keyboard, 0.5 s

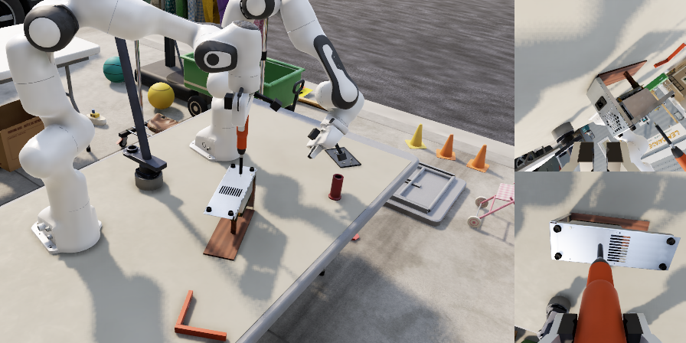R -4 628 1269, 2 100 1, -13 1 -99, 35. L 248 856 1502, -57 62 -54, 20 -54 -82, 9. Camera 1012, 3 53 85, 100 -6 0

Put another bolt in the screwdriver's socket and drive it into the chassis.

R> a53 f10 s22 q16 x35 L> d36 f18 w59 k1 e11 l16
